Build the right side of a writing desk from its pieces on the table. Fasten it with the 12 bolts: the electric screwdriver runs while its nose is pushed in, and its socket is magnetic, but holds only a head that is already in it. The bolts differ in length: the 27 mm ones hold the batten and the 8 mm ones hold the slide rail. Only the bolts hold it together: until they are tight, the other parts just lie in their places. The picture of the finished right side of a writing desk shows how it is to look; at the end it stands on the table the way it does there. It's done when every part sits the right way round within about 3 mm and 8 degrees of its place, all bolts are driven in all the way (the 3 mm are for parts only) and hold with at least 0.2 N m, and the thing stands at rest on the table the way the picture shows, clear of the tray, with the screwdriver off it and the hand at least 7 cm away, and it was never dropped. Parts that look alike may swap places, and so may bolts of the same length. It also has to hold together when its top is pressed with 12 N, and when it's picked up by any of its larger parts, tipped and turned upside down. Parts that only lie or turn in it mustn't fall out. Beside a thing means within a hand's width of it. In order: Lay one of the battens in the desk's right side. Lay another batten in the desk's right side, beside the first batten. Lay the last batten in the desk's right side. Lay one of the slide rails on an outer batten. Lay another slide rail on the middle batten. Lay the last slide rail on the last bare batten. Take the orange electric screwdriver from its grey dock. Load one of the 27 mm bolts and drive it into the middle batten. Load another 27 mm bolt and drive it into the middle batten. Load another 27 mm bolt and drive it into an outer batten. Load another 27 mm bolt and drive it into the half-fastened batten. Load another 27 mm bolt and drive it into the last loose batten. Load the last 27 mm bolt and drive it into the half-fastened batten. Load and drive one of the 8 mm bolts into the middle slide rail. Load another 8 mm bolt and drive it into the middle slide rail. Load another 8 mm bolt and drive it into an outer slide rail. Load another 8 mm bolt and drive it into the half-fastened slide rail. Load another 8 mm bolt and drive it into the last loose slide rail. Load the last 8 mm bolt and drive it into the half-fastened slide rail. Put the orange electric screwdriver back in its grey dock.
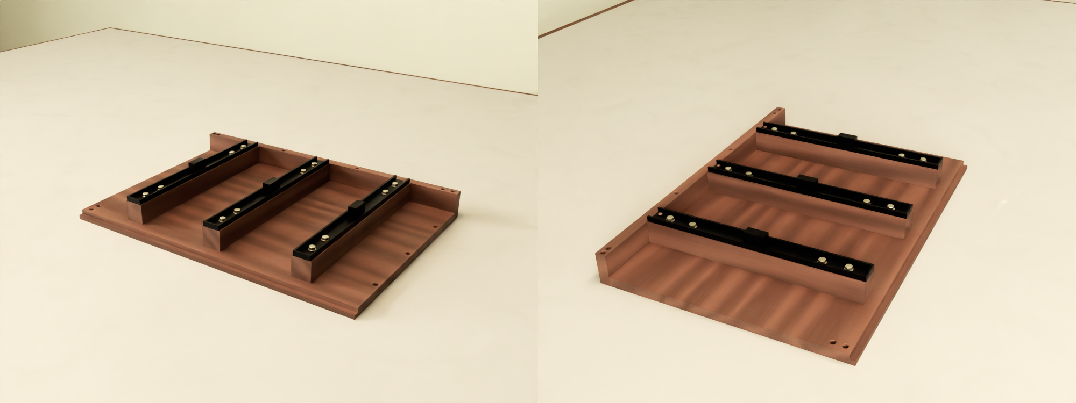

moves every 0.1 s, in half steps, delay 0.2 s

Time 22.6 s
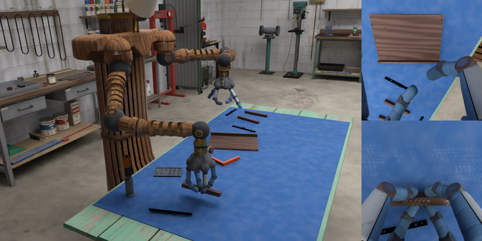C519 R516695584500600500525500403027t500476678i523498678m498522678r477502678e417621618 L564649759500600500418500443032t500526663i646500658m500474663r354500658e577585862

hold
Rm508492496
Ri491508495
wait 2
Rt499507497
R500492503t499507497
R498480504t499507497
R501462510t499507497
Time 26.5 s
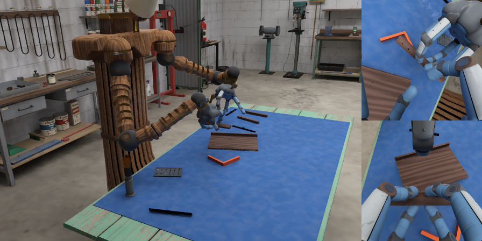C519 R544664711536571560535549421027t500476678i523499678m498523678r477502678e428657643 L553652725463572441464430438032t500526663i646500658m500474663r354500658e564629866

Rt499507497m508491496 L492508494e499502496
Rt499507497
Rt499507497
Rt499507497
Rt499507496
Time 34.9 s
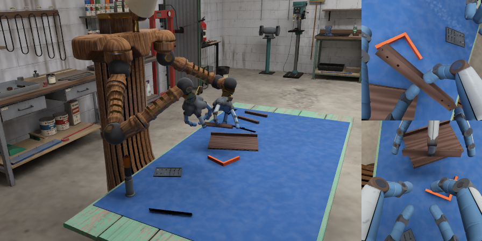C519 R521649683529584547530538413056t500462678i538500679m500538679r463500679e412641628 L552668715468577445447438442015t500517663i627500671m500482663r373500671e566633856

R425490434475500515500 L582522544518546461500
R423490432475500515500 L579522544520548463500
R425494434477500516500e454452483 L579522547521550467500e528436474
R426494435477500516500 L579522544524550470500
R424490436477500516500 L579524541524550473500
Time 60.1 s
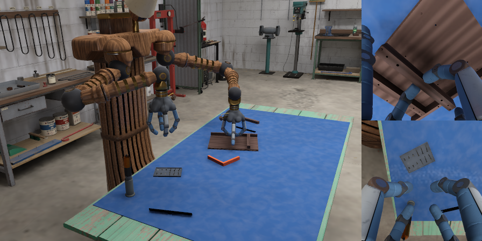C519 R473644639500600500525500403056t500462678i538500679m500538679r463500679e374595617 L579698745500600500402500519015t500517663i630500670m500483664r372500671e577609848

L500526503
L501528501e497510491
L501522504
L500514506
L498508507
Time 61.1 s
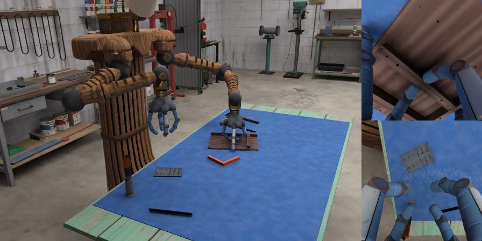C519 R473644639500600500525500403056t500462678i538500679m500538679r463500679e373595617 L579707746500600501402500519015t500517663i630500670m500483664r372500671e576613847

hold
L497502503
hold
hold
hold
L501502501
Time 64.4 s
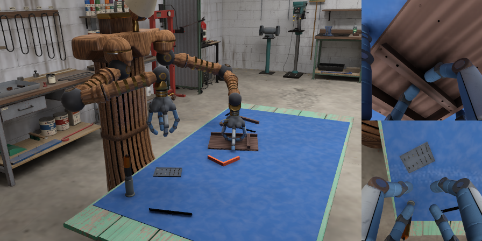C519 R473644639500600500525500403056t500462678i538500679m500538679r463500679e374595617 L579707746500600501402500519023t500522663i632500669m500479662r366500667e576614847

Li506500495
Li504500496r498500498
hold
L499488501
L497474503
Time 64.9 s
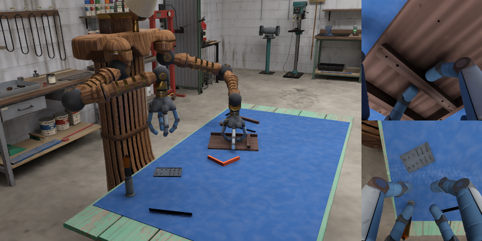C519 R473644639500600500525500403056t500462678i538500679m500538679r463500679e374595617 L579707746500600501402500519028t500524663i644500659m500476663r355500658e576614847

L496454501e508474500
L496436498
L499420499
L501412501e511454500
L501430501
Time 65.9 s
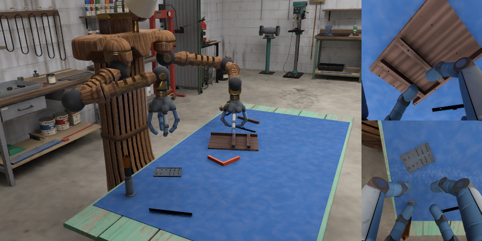C519 R473644639500600500525500403056t500462678i538500679m500538679r463500679e374595617 L579682745500600501402500519028t500524663i646500657m500476663r354500657e579600848

hold
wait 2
Lt500505504i498500502m500495504r502500502
Lt500523514i489500509m500475515r511500509
Lt500549519i476500516m500444520r524500516
Lt500564513i469500518m500427511r531500518
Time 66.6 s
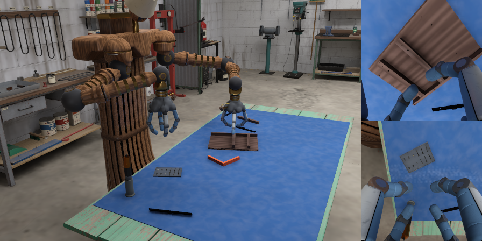C519 R473644639500600500525500403056t500462678i538500679m500538679r463500679e374595617 L579682745500600501402500519028t500524663i646500658m500476663r354500658e579600848

Lt500556502i475500513m500444501r525500513
Lt500537496i486500506m500466495r514500506
hold
hold
Lt500502499
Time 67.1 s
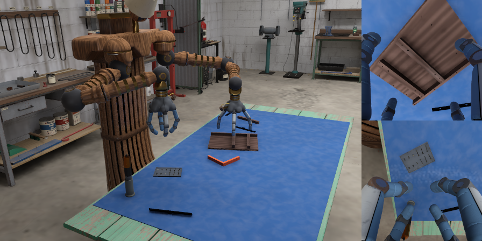C519 R473644639500600500525500403056t500462678i538500679m500538679r463500679e374595617 L579682745500600501402500519187t500603681i612500678m500396681r388500678e579600848

hold
hold
Rt500496502i506500502m500504501r494500502
Rt500479506i525500505m500521505r470500506
Rt500455506i572500499m500546505r440500503
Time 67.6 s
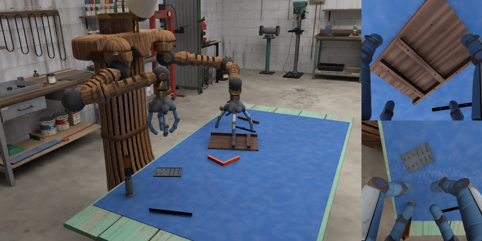C519 R473644639500600500525500403056t500462678i538500679m500538679r463500679e374595617 L579682745500600501402500519195t500610679i610500679m500390679r390500679e579600848

Rt500442500i582500489m500555500r417500488
Rt500454495i571500478m500551494r432500481
Rt500474494i542500478m500531494r460500482
Rt500487496i522500486r483500489
Ri512500491r485500489
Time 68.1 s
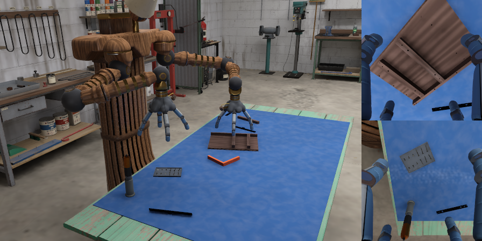C519 R473644639500600500525500403174t500401682i622500674m500595683r379500675e374595617 L579682745500600501402500519195t500610679i610500679m500390679r390500679e579600848

Rr488500491
Rt500501500
hold
hold
hold
Rr498500498
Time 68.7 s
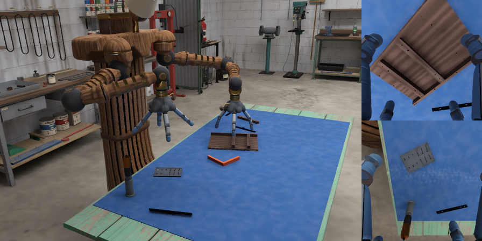C519 R473644639500600500525500403196t500390679i646500657m500609679r355500659e374595617 L579682745500600501402500519195t500610679i610500679m500390679r390500679e579600848

R500498503t500505500m500496500e504492499 L500500506t500495500i496500500m500504499r504500500
R503498506t500510500m500491500e507480496 L504500519t500490500i490500500m500509500r510500500
R507498510t500512500m500489500r498500498e510472493 L510500534500498500500t500488500i488500500m500511500r512500500
R512500516t500510500m500489499e517472492 L516500556t500490500i489500500m500511500r511500500
R518498519t500507500m500490499r498500498e524474491 L524498573499498499500t500494500i489500500m500511500r511500500
R525498524t500505500m500489500 L531500586499496499500t500495500i489500500m500511500r511500500
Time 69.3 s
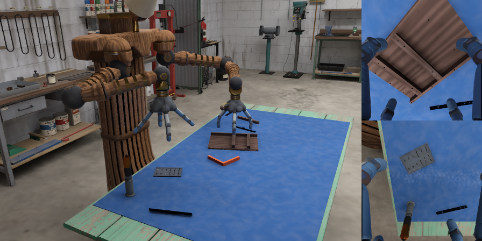C519 R474644640500600500525500403178t500402679i646500657m500599679r356500660e374591617 L581682750500600501402500518177t500598679i598500679m500401679r402500679e578600852

R527498526t500505500m500488500 L532500593500496500500t500495500i488500500m500511500r511500500
R533500530t500506500m500488500 L535500596501496501500t500493500i488500500m500511500r511500500e470492580
R539500530t500507500m500488500e556496486 L536496595t500492500i488500500m500511500r511500500
R541504533t500508500m500488500 L533494595500496500500t500492500i488500500m500511500r512500500
R540506534t500508500m500488500 L532494593t500492500i488500500m500511500r512500500
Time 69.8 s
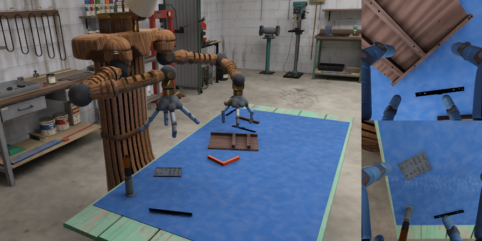C519 R482645646500600500525500403150t500412679i646500657m500581679r357500660e383588614 L590683775500600501401500515150t500588679i580500679m500418679r419500679e571598873

R538508535t500508500m500488500 L532498593500496500500t500491500i488500500m500511500r512500500e462490562
R538506533t500508500m500488500 L533500595t500491500i495500500m500511500r510500500
R538504533t500509500m500488500 L533502597500496500500t500491500i495500500m500505500r505500500
R538502535t500508500m500488500 L533502600t500490500m500504500r503500500e457490554
R538504538t500511500m500488500 L532500602501496499500t500499500r502500500
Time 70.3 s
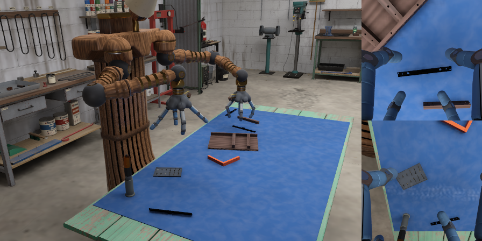C519 R494646655499600500525500403118t500425679i646500657m500563679r357500660e399588611 L599682801500600500401500512119t500574679i566500679m500435679r436500679e559595894

R538506538t500512500m500488499e562498499 L530498597t500493499i487500498m500514498r513500498
R538504538t500512500m500488495 L529496593500496500500t500485497i476500494m500525494r524500494e466490537
R536500535t500512500m500488490 L531496589t500480497i473500493m500527493r526500493
R531500531t500513500m500489488 L532500587500496500500t500501501i510500502m500489502r489500502
R527504524t500513496m500488489 L530512579e478500518
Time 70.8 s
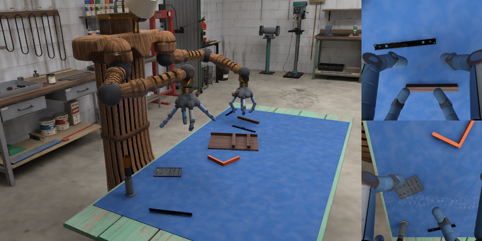C519 R504648665499600500525500403086t500441679i646500657m500546677r357500660e416588611 L608683825500600500400500509093t500562678i552500677m500449677r449500677e547593908

R522504518t500513491m500489494 L521532555501498499500t500509502i520500504
R515502513t500511488m500491497 L510548529
R510502510t500511488m500496499 L501546510
R504500507t500511493m500498500 L496530501
R500500503m500499500 L496512498
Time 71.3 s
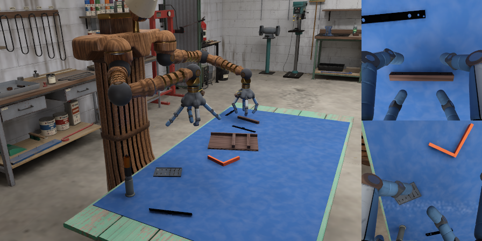C519 R513649672499600500525500403044t500463668i646500657m500527663r357500660e427588612 L615691843499600499400500507104t500562679i562500679m500438679r438500679e540595913

Rt500505499 L496502498
Rt500495502i499500501m500495497r498500498
Rt500500499i496500503m500488493r501500501
Rt500497501i499500500m500501500r496500496
Rt500505499i501500499r496500496
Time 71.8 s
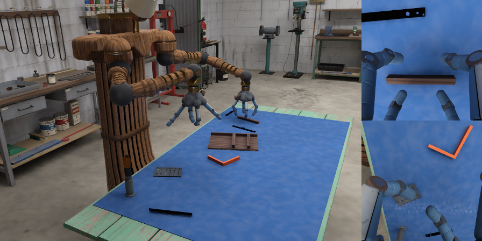C519 R513649672500600500525500403034t500470664i646500658m500524661r357500661e429588612 L615694844500600500400500507104t500562679i562500679m500438679r438500679e540598913

hold
Rm500503502r495500496
Rr497500497
Rr497500497
Rr499500499
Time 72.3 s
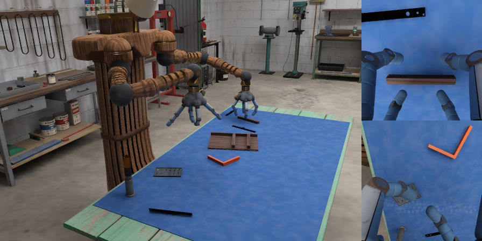C519 R513649672500600500525500403032t500474663i646500658m500526663r355500659e429588612 L615694843500600500400500507104t500562679i562500679m500438679r438500679e540598913

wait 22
Lt500498500i499500500m500502500r502500500
L505502506t500493500i493500500m500508500r507500500
L515508513t500488500i488500500m500512500r512500500
L526518522t500488500i488500500m500512500r512500500
L534526531t500488500i488500500m500513500r512500500e515510484
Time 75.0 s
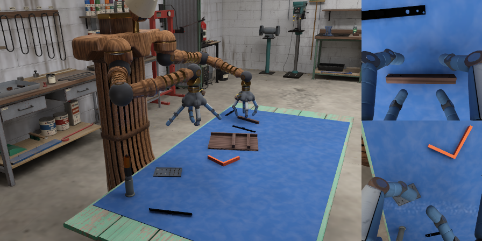C519 R513649672500600500525500403032t500474663i646500658m500526663r354500657e429588612 L616695844500600500400500507095t500557679i558500679m500442679r442500679e540598913

L525534524t500498499i498500499m500503499r503500499
L511538509501502499500t500495499i493500499m500508498r507500498
L501534501t500492498i489500497m500512497r512500497
L499520501501500499500t500491498i487500497m500512497r512500497
L496510498t500493498m500509497r509500497
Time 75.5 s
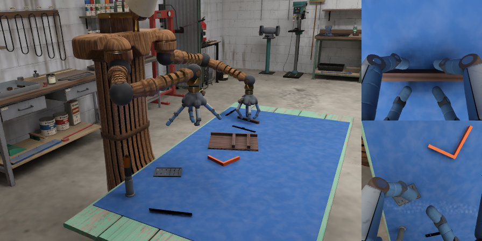C519 R513649672500600500525500403032t500474663i646500658m500526663r354500657e429588612 L623704850499600500400499508068t500544678i545500678m500456678r456500678e542603910

Lt500504502i505500503m500494503r495500503
hold
Lt500503502i504500503m500495503r495500503
Lt500496501i496500501m500504501r503500501
Lt500495500i495500500r505500500
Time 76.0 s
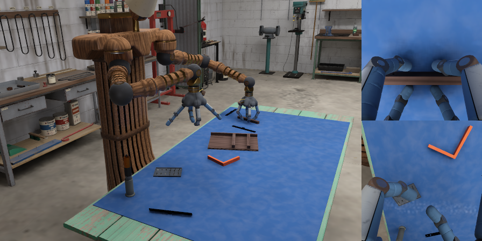C519 R513649672500600500525500403032t500474663i646500658m500526663r354500657e429588612 L622706850500600500400500508063t500542679i541500679m500459679r459500679e542605909

Lt500495500i494500500m500506500r505500500
Lt500494500i494500500m500506500r506500500
Li494500500m500506500r505500500
Lt500495500i494500500m500506500r505500500
Lt500495500i494500500m500506500r506500500
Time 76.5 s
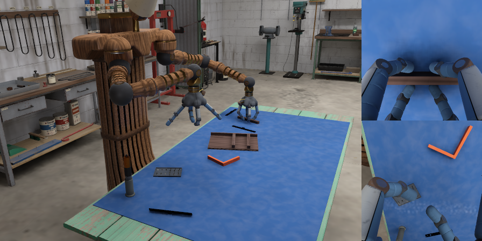C519 R513649672500600500525500403032t500474663i646500658m500526663r354500657e429588612 L622706850500600500400500508050t500535679i535500679m500466679r465500679e542605909

Lt500495500i494500500m500506500r506500500
Lt500495500i494500500m500507500r506500500
Lt500495500i494500500m500507499r506500500
Lt500494500i499500500m500502499r503500500
Lt500497498i494499497m501506496r505500497
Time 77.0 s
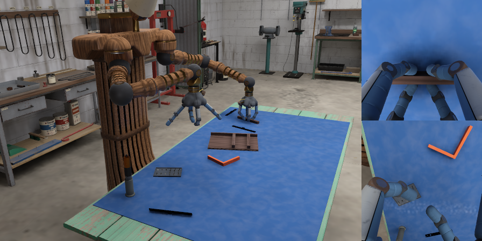C519 R513649672500600500525500403032t500474663i646500658m500526663r354500657e429588612 L623706850500600500400500508033t500527679i526500680m500474680r473500680e542605909

Lt500495496i490499494m501511494r509501495
Lt500493495i486499493m501515493r513502493
Li488498494m502513494r511502494
Li490496495m504511495r510503495
Lm505509496r508505496
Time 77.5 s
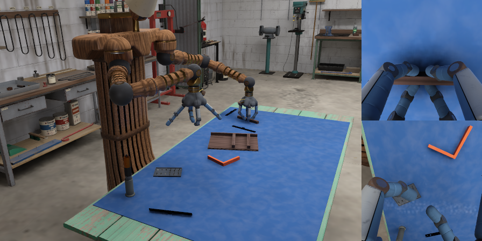C519 R513649672500600500525500403032t500474663i646500658m500526663r354500657e429588612 L622706850500600500400500508027t500524678i523502678m498478678r476498678e542605909

Li491494495m506508496r507506497
Lr507506497
hold
Lm506508496r507506497
Lt500493497m507508496r506507497
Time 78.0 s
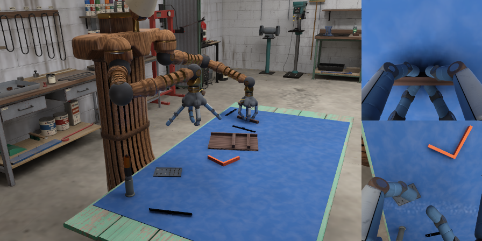C519 R513649672500600500525500403032t500474663i646500658m500526663r354500657e429588612 L622706850500600500400500508025t500524678i522502677m497480678r478498677e542605909

L500490500i491494496
L500478500r506508497
L499464499
L497454497m508508496e506472503
L499456499i490493495
L500466500
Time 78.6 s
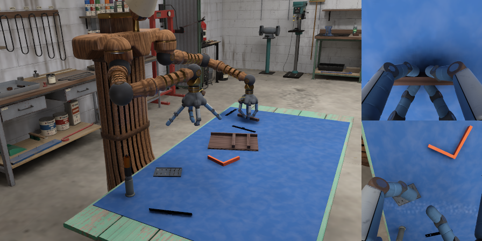C519 R513649672500600500525500403032t500474663i646500658m500526663r354500657e429588612 L623701849500600500400500508025t500524678i522502678m498480678r478498677e542603910

L499480499
hold
hold
hold
Li490492495
hold
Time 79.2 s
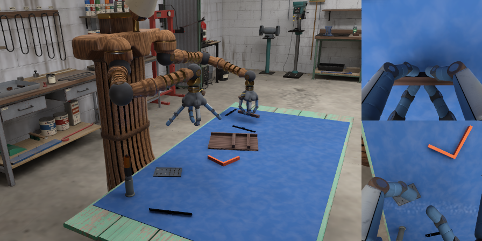C519 R513649672500600500525500403032t500474663i646500658m500526663r354500657e429588612 L623695849500600500400500508025t500524678i522502678m498479678r478498677e542598911

Li491492495
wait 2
Lm509508496
L497494500
L497482500t499493496
L497466497
L488448484497498503500
L477438467494498503500e504474502
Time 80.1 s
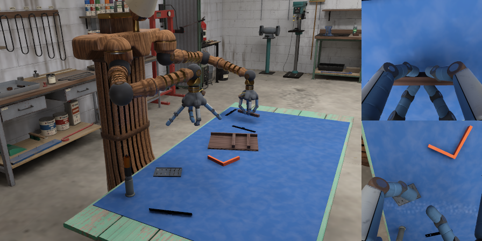C519 R513649672500600500525500403032t500474663i646500658m500526663r354500657e429588612 L623693849500600500400500508025t500523678i522501678m498479678r478498677e542597911

L464452441491496505500
L453470420488494508500e512502489
L449482410487494509500
L452484411487494509500e518514484
L451486412487494509500
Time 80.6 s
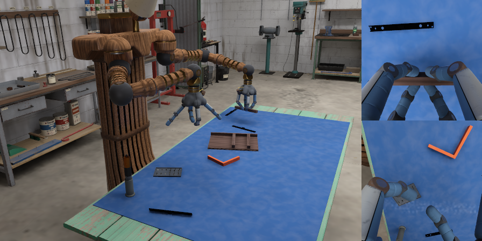C519 R513649672500600500525500403032t500474663i646500658m500526663r354500657e429588612 L614681834496600493400496504025t500523677i522501678m498479678r478498677e543593911

L448486412487494509500
L448488412487494509500t499493497e516522479
L448488412487494509500t499493497
L449486413487494509500r507508497e519520477
L448484415486494508500
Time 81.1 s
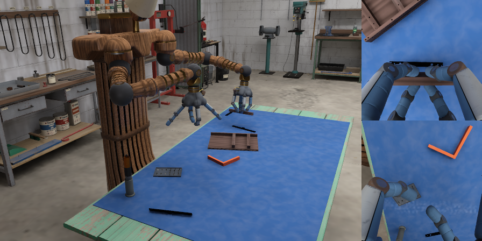C519 R513649672500600500525500403032t500474663i646500658m500526663r354500657e429588612 L602678812489598482401488499025t500523677i522501678m498479678r478498677e547598907

L446484416487494509500t499493496
L444486416487494509500t499493496r507508496e519524471
L442486412487496509500t499493496
L445486409487496509500t499493496
L448486409487494509500t499493497e526530460
